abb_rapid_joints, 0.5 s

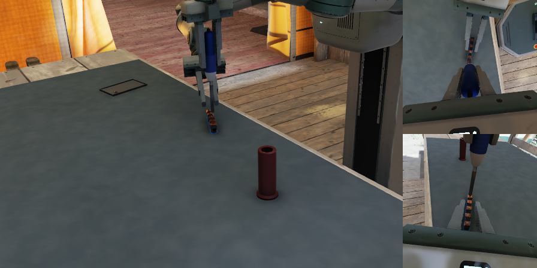R joints 67 47 -82 118 -118 31 11, 600 -21 67, 35 78 -52, 91 -42 0, 26. L joints 98 17 -83 89 -83 99 -24, 621 28 201, 0 -1 -100, -99 12 0, 33. Torso joints 585. Base. Camera 1254 1118 573, -43 -80 -42, -86 50 -6
T_ROB_R: MoveAbsJ [66.8,46.6,-82.3,118.3,-117.6,30.9,10.7], vmax, fine, tool0;
T_ROB_R: g_MoveTo 25.6;
T_ROB_L: MoveAbsJ [97.7,17.3,-82.6,88.7,-82.9,99.3,-24.5], vmax, fine, tool0;
T_ROB_L: g_MoveTo 32.7;
Set_torso [585.4];
Set_base [0.0,0.0,0.0];

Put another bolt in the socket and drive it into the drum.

T_ROB_R: MoveAbsJ [66.6,46.2,-83.8,117.5,-118.9,30.2,11.1], vmax, fine, tool0;
T_ROB_L: MoveAbsJ [96.7,17.7,-83.3,89.4,-83.8,98.2,-24.4], vmax, fine, tool0;
T_ROB_L: g_MoveTo 22.8;
Set_torso [587.3];
Set_base [0.0,-0.1,0.0];
